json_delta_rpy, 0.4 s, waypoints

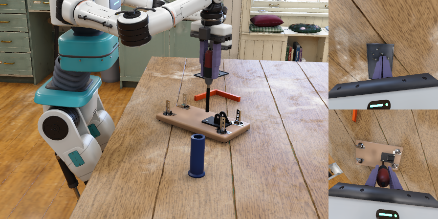R 499 -231 199, 1 2 -100, 82 -58 0, 33. L 535 419 15, 0 0 -100, 86 -51 0, 2. Base. Camera 485 -1640 619, -9 93 -36, 100 10 1

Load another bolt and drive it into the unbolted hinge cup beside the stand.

{"right": {"position": {"x": 0.1, "y": 0.1, "z": 8.1}, "grip": 0.00}, "left": {"position": {"x": -1.1, "y": -0.9, "z": 3.5}, "rotation": {"roll": 0.1, "pitch": 0.0, "yaw": 0.3}, "grip": 0.00}, "base": {"forward": -0.2, "left": 0.0, "turn_left": 0.0}}
